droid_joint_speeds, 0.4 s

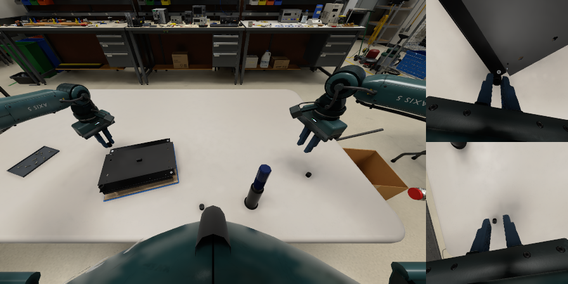R joints 101 60 -102 104 -86 86 -63, 449 -299 932, 0 0 -100, 96 28 0, 23. L joints 91 54 -106 67 -84 77 -107, 538 423 855, 0 0 -100, -87 49 0, 16. Torso joints 357. Base. Head 0 45. Camera 111 0 1287, 71 0 -71, 0 -100 0

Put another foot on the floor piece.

[0.00, 0.00, 0.00, 0.00, 0.00, 0.00, 0.00, 0.79, -0.05, 0.02, -0.01, 0.02, -0.01, -0.05, 0.01, 1.00, 0.000, 0.000, 0.000, 0.000, 0.00, 0.00]
